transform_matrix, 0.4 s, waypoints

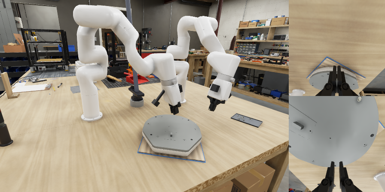R 398 36 127, 0 29 -96, -100 0 0, 11. L 443 261 119, 0 -30 -95, 100 4 -2, 2. Camera 979 -419 456, -84 41 -34, 43 90 2
right matrix: -0.001 -1.000 -0.001 0.398 -0.958 0.001 0.288 0.036 -0.288 0.001 -0.958 0.127; gripper: 0.011
left matrix: -0.043 0.999 -0.004 0.443 0.952 0.039 -0.304 0.261 -0.304 -0.017 -0.953 0.119; gripper: 0.002

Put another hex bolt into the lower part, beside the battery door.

right matrix: 0.000 -1.000 0.004 0.423 -0.887 0.002 0.462 0.119 -0.462 -0.003 -0.887 0.149
left matrix: -0.002 1.000 0.002 0.436 0.934 0.003 -0.356 0.239 -0.356 0.001 -0.934 0.124; gripper: 0.000
